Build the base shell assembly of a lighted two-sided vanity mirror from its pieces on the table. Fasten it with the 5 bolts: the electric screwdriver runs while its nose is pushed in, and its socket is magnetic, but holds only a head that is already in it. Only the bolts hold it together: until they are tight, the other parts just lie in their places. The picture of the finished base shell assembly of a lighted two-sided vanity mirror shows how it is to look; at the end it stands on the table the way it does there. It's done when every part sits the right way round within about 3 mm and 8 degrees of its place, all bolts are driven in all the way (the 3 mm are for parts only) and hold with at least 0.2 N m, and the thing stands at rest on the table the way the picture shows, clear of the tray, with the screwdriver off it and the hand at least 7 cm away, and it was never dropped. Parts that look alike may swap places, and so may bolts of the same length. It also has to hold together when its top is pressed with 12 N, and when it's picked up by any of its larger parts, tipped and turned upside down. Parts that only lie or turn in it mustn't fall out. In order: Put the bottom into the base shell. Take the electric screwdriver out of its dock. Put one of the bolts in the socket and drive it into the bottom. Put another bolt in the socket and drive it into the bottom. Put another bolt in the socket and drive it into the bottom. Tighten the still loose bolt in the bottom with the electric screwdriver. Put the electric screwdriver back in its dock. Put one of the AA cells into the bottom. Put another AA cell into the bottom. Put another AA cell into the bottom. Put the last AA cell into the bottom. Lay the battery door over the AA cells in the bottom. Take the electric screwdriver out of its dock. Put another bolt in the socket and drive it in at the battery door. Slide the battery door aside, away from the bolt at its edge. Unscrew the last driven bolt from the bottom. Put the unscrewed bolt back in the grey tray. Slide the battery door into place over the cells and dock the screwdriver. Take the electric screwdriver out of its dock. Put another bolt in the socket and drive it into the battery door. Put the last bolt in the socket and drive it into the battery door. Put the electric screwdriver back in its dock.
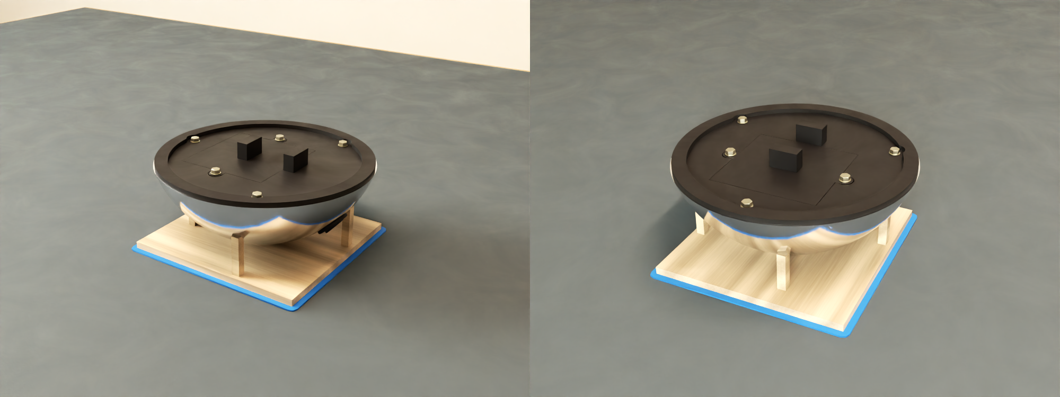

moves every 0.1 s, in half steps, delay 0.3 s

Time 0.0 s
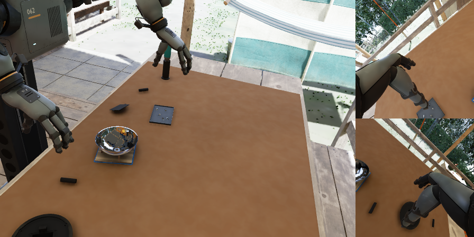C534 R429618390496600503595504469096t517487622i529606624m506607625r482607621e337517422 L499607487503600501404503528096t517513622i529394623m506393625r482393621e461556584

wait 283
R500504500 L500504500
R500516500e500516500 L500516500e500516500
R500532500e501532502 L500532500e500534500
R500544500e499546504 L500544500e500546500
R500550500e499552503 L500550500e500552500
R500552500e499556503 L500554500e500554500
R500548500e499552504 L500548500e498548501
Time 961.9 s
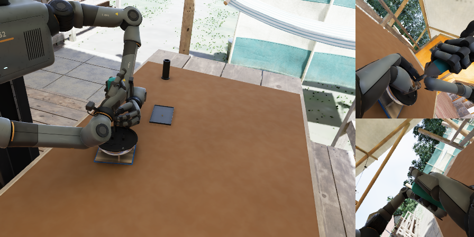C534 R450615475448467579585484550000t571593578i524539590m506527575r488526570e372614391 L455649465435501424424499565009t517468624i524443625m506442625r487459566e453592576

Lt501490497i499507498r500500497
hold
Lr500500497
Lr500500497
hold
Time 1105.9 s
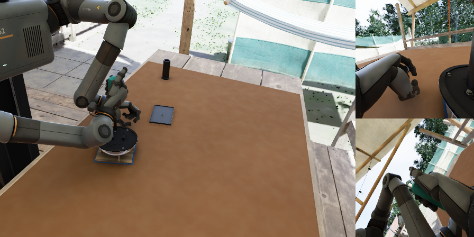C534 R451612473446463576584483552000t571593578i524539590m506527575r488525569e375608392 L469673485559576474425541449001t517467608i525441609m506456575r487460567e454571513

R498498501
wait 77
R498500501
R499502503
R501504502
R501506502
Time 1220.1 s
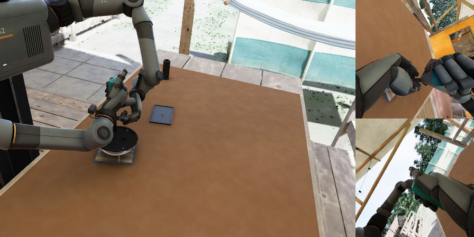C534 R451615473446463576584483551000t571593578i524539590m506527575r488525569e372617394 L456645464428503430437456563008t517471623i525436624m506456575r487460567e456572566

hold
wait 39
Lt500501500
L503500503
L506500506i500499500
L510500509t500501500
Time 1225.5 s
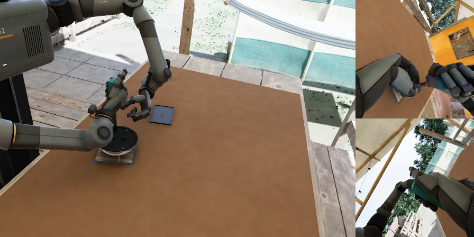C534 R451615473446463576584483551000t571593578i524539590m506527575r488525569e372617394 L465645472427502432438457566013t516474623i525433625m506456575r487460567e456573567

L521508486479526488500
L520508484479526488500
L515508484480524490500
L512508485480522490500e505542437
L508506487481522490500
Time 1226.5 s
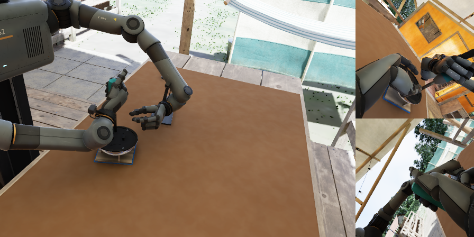C534 R451615473446463576584483551000t571593578i524539590m506527575r488525569e372617394 L472649469406501466466493594016t516476623i526431625m506456575r487460567e460593544

hold
hold
hold
hold
hold
Lt500502501i500498501m500500501
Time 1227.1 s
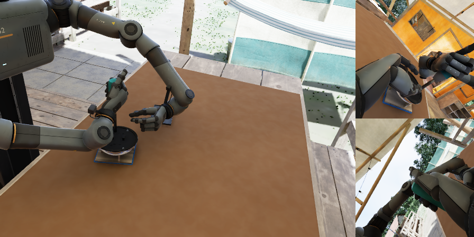C534 R451615473446463576584483551000t571593578i524539590m506527575r488525569e372617394 L472650468404502472472499596016t516476623i526431625m506456575r487460567e459596537

Lt500509502i501489503m500499512
Lt500521502i502478502m500486533
Lt501529499i503470498m500456546
Lt501527497i502477497m500442536
Lt501517496i502485496m500457515
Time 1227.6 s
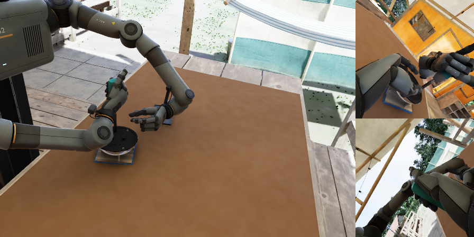C534 R451615473446463576584483551000t571593578i524539590m506527575r488525569e372617394 L472650468404502472472499596021t516479624i526427626m506457578r487460567e459596537

Lm500476501
Lm500489499
hold
Lt500501500m500497500
hold
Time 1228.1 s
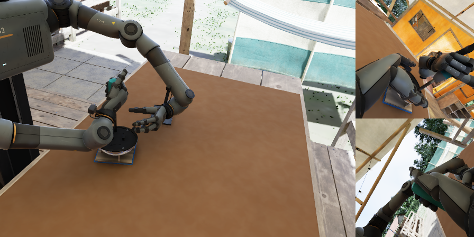C534 R451615473446463576584483551000t571593578i524539590m506527575r488525569e372617394 L472650468404502472472499596096t517511622i529397624m506400625r487460567e459596537

hold
hold
hold
hold
hold
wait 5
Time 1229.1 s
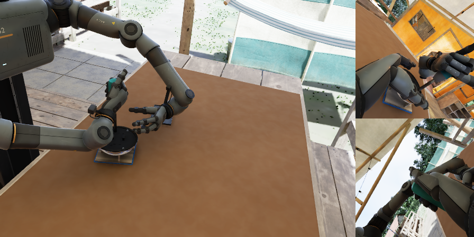C534 R451615473446463576584483551000t571593578i524539590m506527575r488525569e372617394 L472650468404502472472499596096t517513622i529398625m506393625r487460567e459596537

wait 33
Lt500492502i500499500m500502500
L486498497t500489502i500505500m500507500
L469498492t500489501i499510500m500512500
L461498491t500488500i499511500m500512500
L458496490502498499500t500489500i499510499m500512500
L467498491t500487500i499510500m500512500
L474500492500500500500t500486500i499511500m500512500
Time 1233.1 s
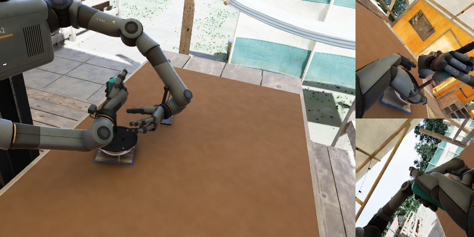C534 R451615473446463576584483551000t571593578i524539590m506527575r488525569e372617394 L468649468404502472472499596084t517503624i528404625m506400625r487460567e460594539

L479500495t500487500i499512500m500512500
L479500495t500490500i499511500m500512500
L483500495t500491500i499511500m500512500
L489500498t500493500i499506500m500510500
L493500498t500498500i500505500m500505500
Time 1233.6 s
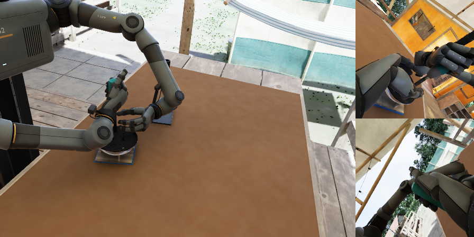C534 R451615473446463576584483551000t571593578i524539590m506527575r488525569e372617394 L460649465404502471471499596047t517484624i526421625m506419625r487460567e460590541

L496500499t500497500m500503500
L497500499t500495499i500505499m500503499
Lt501486497i499508498m500507498r500500497
Lt499500500i500499500m500501500r500499500
Li500497501m500498501r500500501
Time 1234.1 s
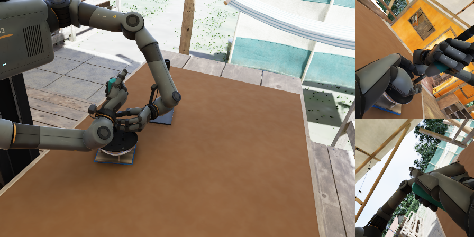C534 R451615473446463576584483551000t571593578i524539590m506527575r488525569e372617394 L457649464404502471471499596027t517476624i525432625m506432625r487460567e461589542

Lt499507501
Lt500503500
hold
hold
Lt500499501i500502500m500501500
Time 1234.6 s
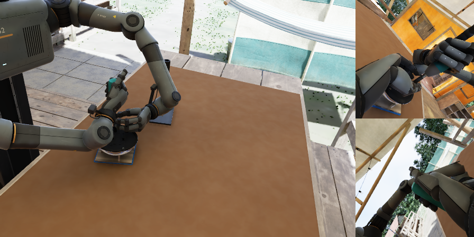C534 R451615473446463576584483551000t571593578i524539590m506527575r488525569e372617394 L457649464404502471471499596023t517473623i525433625m506433625r487460567e461589542

Lt500495501i499506500m500505500
Lt500495500
Lt500494500i499507500m500505500
Lt500494500i499507500m500505500
Lt500495500i499507500m500505500
Lt500500499i499507500m500506500
Li500502499m500506500
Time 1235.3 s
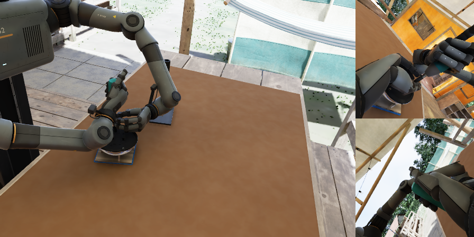C534 R451615473446463576584483551000t571593578i524539590m506527575r488525569e372617394 L457649464404502471471499596014t517469624i525439625m506438625r487460567e461589542

L498500501t500496499i500505498m500501499
Lt501488498i499507497m500502498r500500499
Lt502483496i499510497m500505497r500500497
Lt502481494i499512496m500507496
Lt502483494m500508496r500500497
